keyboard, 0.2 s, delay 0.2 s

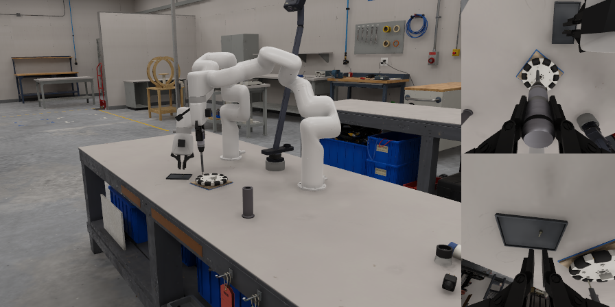R -250 518 1920, -6 95 -31, 100 5 -6, 12. L -145 351 1808, 3 100 1, 15 -2 99, 34. Camera 1344, -1 24 97, 100 2 0

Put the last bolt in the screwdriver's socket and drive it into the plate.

R> a1 f8 e3 l1 L> x33
